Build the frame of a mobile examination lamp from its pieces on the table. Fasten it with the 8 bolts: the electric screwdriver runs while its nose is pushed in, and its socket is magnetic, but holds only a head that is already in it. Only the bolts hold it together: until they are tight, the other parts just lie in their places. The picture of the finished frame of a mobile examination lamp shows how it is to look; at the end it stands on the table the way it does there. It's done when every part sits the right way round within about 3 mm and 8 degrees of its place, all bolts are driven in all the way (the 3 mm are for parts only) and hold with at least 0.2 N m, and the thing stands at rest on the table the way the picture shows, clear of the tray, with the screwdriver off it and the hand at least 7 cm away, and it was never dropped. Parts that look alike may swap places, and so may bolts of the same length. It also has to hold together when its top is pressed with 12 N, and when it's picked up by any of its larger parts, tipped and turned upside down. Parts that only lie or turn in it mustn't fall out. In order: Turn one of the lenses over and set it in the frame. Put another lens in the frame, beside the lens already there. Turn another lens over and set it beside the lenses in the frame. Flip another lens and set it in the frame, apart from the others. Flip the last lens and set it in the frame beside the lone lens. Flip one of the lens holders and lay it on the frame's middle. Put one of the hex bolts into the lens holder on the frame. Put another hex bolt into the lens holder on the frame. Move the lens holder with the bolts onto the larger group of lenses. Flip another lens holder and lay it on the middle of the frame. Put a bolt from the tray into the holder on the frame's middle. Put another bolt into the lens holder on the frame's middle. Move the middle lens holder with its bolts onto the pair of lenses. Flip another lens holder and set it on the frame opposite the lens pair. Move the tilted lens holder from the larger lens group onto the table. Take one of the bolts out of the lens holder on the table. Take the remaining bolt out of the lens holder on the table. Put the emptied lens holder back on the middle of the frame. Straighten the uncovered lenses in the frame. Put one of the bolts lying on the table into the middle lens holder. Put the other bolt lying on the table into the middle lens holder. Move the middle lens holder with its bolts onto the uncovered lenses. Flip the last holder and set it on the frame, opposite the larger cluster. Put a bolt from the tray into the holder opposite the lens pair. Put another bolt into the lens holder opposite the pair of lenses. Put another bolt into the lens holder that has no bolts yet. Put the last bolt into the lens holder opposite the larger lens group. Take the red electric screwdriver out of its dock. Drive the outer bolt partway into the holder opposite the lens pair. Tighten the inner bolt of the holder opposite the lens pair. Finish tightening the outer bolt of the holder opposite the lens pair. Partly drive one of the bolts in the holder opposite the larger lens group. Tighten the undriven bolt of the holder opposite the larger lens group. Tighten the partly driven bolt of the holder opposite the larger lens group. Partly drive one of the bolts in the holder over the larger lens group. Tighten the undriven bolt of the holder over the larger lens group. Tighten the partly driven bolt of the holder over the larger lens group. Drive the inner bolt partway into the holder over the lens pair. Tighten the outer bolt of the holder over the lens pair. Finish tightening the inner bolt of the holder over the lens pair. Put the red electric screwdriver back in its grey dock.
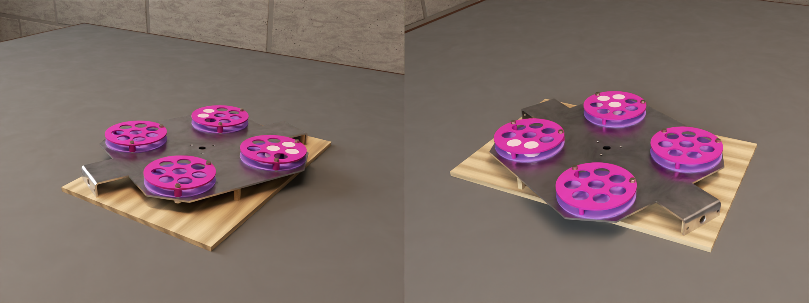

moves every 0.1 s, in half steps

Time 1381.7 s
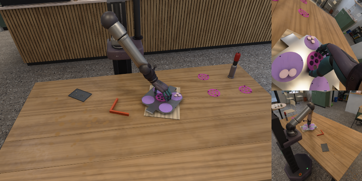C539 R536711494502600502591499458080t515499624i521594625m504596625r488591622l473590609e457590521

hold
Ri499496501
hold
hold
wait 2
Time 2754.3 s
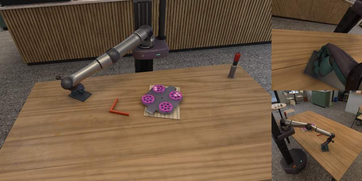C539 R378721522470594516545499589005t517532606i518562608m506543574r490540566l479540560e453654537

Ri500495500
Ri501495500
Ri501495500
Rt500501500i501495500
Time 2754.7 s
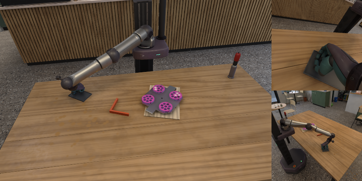C539 R378721522470594516545499589000t517537606i519556608m506543574r490540566l479540560e453654537

Rt500498500i500499500
Rt500501500i500499499m500500498r500500498l500500498
Ri500499499m500500497r500500497
R501498502m500500497r500500497l500500498
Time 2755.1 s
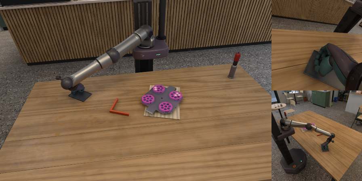C539 R378721522470594516545499589000t518537606i519552607m506543572r490541564l479540558e453654537

Ri500499500m500500497r500500497l500500498
Ri500499500
Rt500501500
Ri500499500
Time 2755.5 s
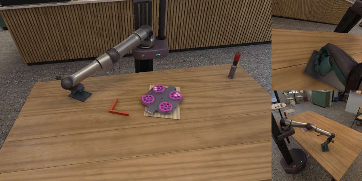C539 R378721522470594516545499589000t518538606i519552607m507543570r490541562l479540556e453654537

hold
hold
Ri500498499
Rt500501499
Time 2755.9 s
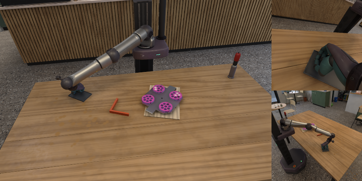C539 R378721522470594516545499589000t518538606i519551607m507543570r490540562l479540556e453654537

hold
R501494502
R501490502t500502500
R501486502
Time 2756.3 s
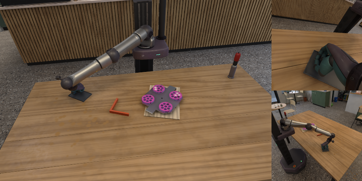C539 R378721522470594516545499589000t518538606i519551607m507543570r490540562l479540556e453654537

R501484502
R501486502
hold
hold
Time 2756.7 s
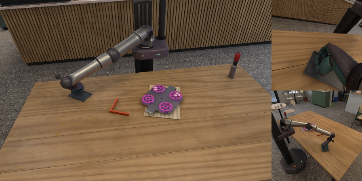C539 R378719522470594516545499589000t518538606i519551608m507543570r490540562l479540556e453653536

R502496503
hold
hold
hold
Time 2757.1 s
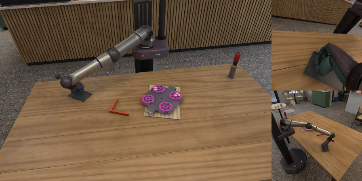C539 R378719522470594516545499589000t518538606i519551608m507543570r490540562l479540556e454652536

hold
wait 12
R501494502t500501500
R503490500
R510484500499500498500i500499499m500500501r500500501
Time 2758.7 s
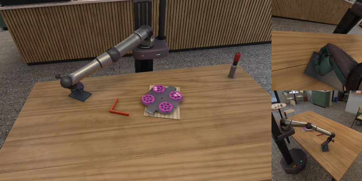C539 R378719522470594516545499589000t518538606i519551608m507543570r490540562l479540556e454652536

R522478496498502497500t500500499l500500501
R542474489495502494500e553472457
R561472485493502490500t500499500m500500501r500500501
R585472478491502487500t500500501
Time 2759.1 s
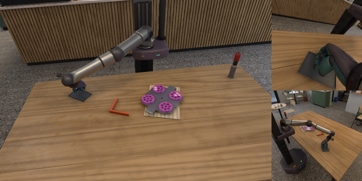C539 R384715520473595514546500589000t518538606i519551607m507543571r490540563l479540557e460648530

R604474474490504483500
R619478470488504479500
R627480467489504478500t500501499m500500501r500500501
R629482466486504478500l500500501
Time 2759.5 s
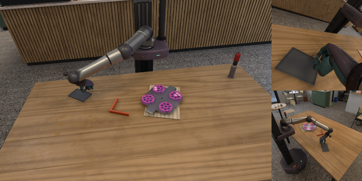C539 R400712515482598508547501588000t518538607i519551607m507543571r490540563l479540557e475640521

R632484464486506478500
R630484465486506478500t500501500
R632484464488504477500i500499500
R629484463488504477500e569448490
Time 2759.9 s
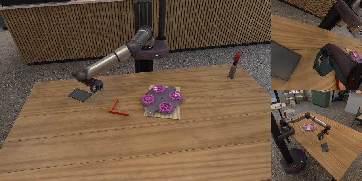C539 R420710509494600501550502587000t518538606i519551607m507543572r490540564l478540558e488632517

R629484463488504477500
R629486463488504477500
R632486464486504478500
R632484464486504478500
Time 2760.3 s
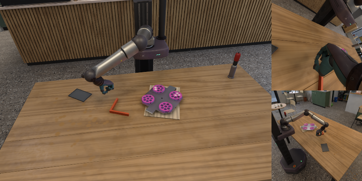C539 R444707501507600493552502585000t518538607i519551608m507543572r490540564l478540558e499624516

R630484465486506478500
R627484465488506477500
R627484465488506477500
R627484465488504477500
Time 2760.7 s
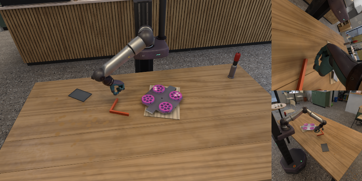C539 R464705495518597486555502584000t518538607i519551608m507543572r490540564l478540558e509617517

R629484463486504478500
R627486465486504478500
R629488463486504478500
R627488465486504478500
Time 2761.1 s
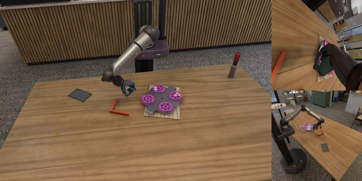C539 R485703488529593478557502582000t518538607i519551608m507543572r490540564l478540558e517611519

R627488465486504478500
R626488466485504476500
R624488467486504478500
R617488470488504479500
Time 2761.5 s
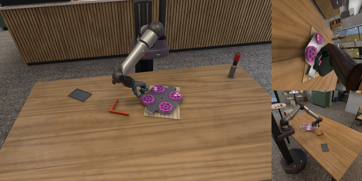C539 R502701483538588472558501581000t518538607i519551608m507543572r490540564l478540558e523606522

R602490473489504481500
R579492480491504484500
R557494486
R534494493495502494500
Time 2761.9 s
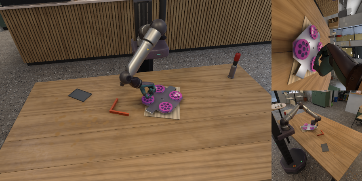C539 R517700479545583466560500580000t518538607i519551608m507543572r490540564l478540558e527604524

R518496497498500497500
hold
hold
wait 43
R500500503498500497500
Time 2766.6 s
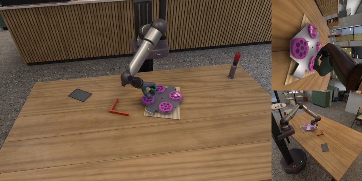C539 R519700478546582466560500580000t518538607i519551608m507543572r490540564l478540558e528604524

R498504504494500492500
R495510506487500482500
R490516507481500474500
R489520508477500468500
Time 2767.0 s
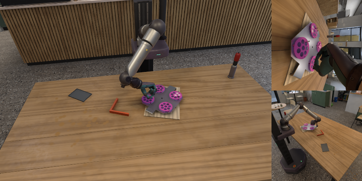C539 R519701478551577462560500580000t518538607i519551608m507543572r490540564l478540558e525604523

R489522508474500464500
R490522510473500463500
R490524510472500461500
R491524509473500466500e428530483
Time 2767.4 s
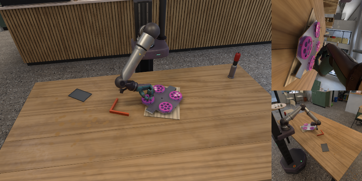C539 R518704479565559452560500580000t518538607i519551608m507543572r490540564l478540558e516608520

R493526507478500469500
R494524505485500479500
R496522505
R500516503
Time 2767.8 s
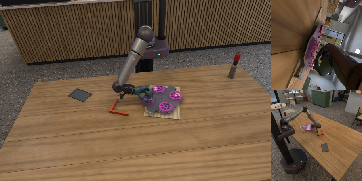C539 R517707479572545447560499580000t518538607i519551608m507543572r490540564l478540558e508613518

R500510503
hold
hold
hold
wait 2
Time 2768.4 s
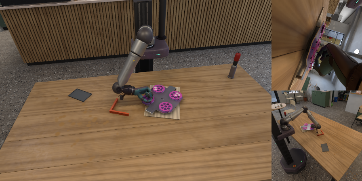C539 R517709480572544446560499580000t518538607i519551608m507543572r490540564l478540558e507614518

hold
hold
hold
hold
hold
hold
hold
hold
hold
hold
hold
hold
hold
hold
hold
hold
hold
hold
hold
hold
hold
hold
hold
hold
hold
hold
hold
hold
hold
hold
hold
hold
hold
hold
hold
hold
hold
hold
hold
hold
hold
hold
hold
hold
hold
R498498501
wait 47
R500504503
R500508503
hold
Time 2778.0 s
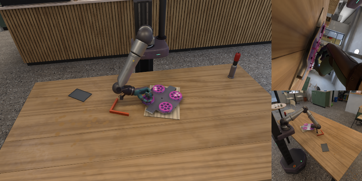C539 R517709480572544446560499580000t518538607i519551608m507543572r490540564l478540558e507615518

R500504500
R500502500
hold
hold
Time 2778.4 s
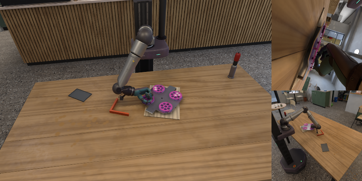C539 R517710479572544446560499580000t518538607i519551608m507543572r490540564l478540558e507615518

hold
hold
hold
hold
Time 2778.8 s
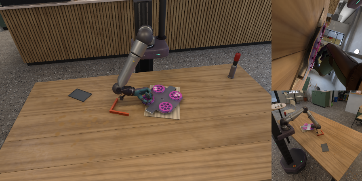C539 R517710479572544446560499580000t518538607i519551608m507543572r490540564l478540558e507615518

hold
hold
hold
hold
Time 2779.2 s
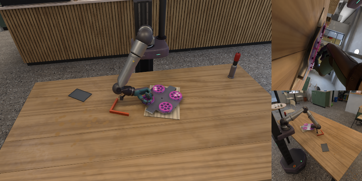C539 R517710479572544446560499580000t518538607i519551608m507543572r490540564l478540558e507615518

hold
hold
hold
hold
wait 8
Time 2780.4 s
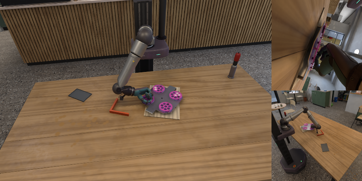C539 R517710479572544446560499580000t518538607i519551608m507543572r490540564l478540558e507615518

hold
hold
hold
hold
hold
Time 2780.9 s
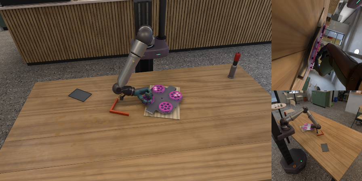C539 R517710479572544446560499580000t518538607i519551608m507543572r490540564l478540558e507615518

hold
hold
hold
hold
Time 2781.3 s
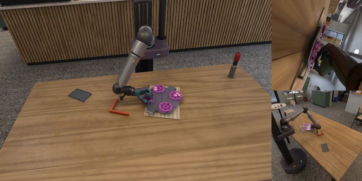C539 R517710479572544446560499580000t518538607i519551608m507543572r490540564l478540558e507615518

hold
hold
hold
hold
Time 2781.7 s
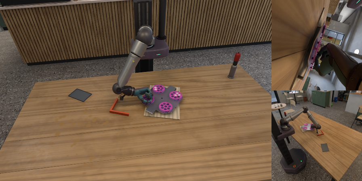C539 R517710479572544446560499580000t518538607i519551608m507543572r490540564l478540558e507615518

hold
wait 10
Rt500499500i500501500
Rt500497500i500503500
Rt500494500i499505500
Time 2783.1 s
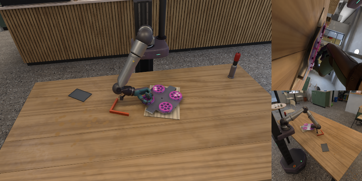C539 R517710479572544446560499580000t518536607i519553608m507543572r490540564l478540558e507615518

Rt500494500i499510500m500500501r500500501l500500501
Rm500500502
Rr500500501
Rr500500501
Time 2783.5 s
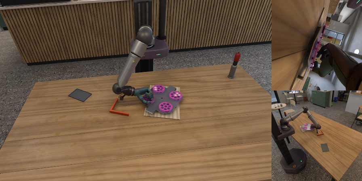C539 R517710479572544446560499580007t517531607i518562608m507543574r490540565l478540559e507615518

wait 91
R500496503
R500494503
R498488504
R498482504498502501500
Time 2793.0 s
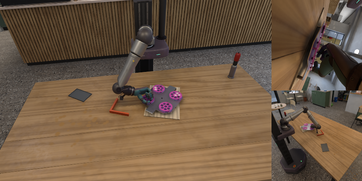C539 R517709480572544446560499580007t517531607i518562608m507543574r490540566l478540559e507615518

R499474506495502504500
R502470506491506504500
R505472506484510509500
R509478509478514514500
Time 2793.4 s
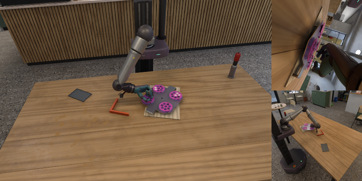C539 R517705480570543443562504578007t517531607i518562608m507543574r490540566l478540559e508610519

R513484508473518517500
R519488509468522521500
R520492508466524522500
R523494508468528523500
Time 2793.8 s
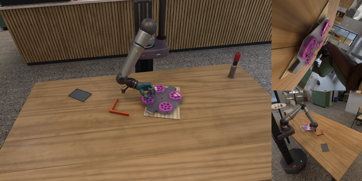C539 R519703480558540429569522569007t517531607i518562608m507543574r490540566l478540559e514601523

R524494510469530525500
R524494510472532526500
R525496511476534528500
R524496510478536528500
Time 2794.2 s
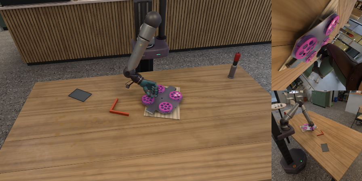C539 R522702481540533415575542552007t517531607i518562608m507543574r490540566l478540559e521593529

R526496508482536526500
R526494508484538526500
R529494509489540525500
R529494509494542526500
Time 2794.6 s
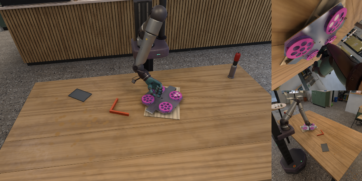C539 R526702481517529406576557531007t518531607i518562608m507543574r490540566l478540559e529587535

R527494507499542526500
R527494507503542525500
R526492506508542524500
R529490506514540522500
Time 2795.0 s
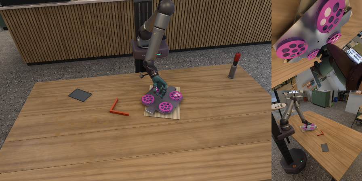C539 R530701481492530405572567515007t518531607i518562608m507543574r490540566l478540559e541582544

R528490504520540520500
R530490503524538520500
R528490502529536516500
R528488502533534515500
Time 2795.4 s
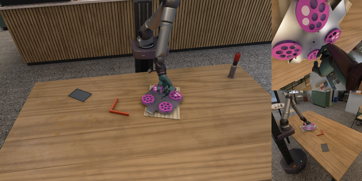C539 R533700482469539413567574509007t518531607i518562608m507543574r490540566l478540559e548577555

R527488500537530513500
R524486500540528511500
R522486499543524508500
R520486498546520506500
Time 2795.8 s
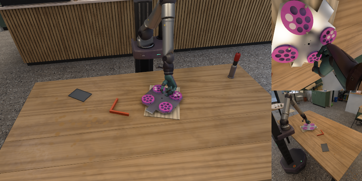C539 R537699482454553429564575514007t518531607i518562608m507543574r490540566l478540559e542573556

R518486497547516503500
R518486497550512501500
R519486499550508498500
R519488499551504495500
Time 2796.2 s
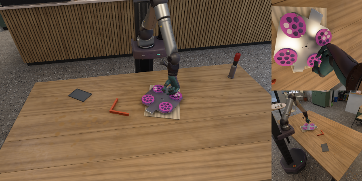C539 R540698482448568448565571528007t518531607i518562608m507543574r490540566l478540559e528574548

R517488500550502494500
R514490499550500491500
R513490498550498491500
R512490496551494488500
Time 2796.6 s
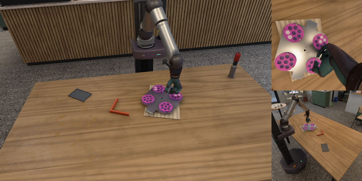C539 R543697482451581469567558546007t518531607i518562608m507543574r490540566l478540559e521580540

R512490496549492486500
R510492497547490486500
R512492499547488486500
R512494499545486484500
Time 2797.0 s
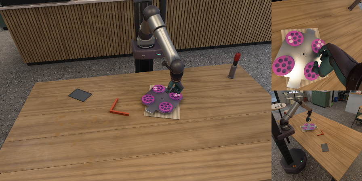C539 R545696482458590489568539562007t518531607i518562608m507543574r490540566l478540559e517588532

R510494497544484483500
R509494496543484481500
R508494497541484482500
R509496499535484484500
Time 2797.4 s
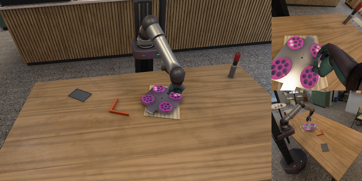C539 R548696482467594508565516574007t518531607i518562608m507543574r490540566l478540559e516600524

R507498500531488488500
R506498501523490491500
R503498500515494494500
hold
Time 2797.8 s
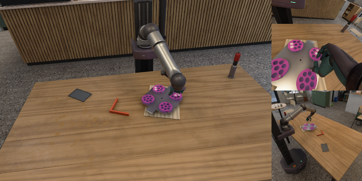C539 R549696483472594519561501580007t518531607i518562608m507543574r490540566l478540559e517609520

hold
hold
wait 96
Ri500501501
Rt500497504i499505506m499500504r500500501
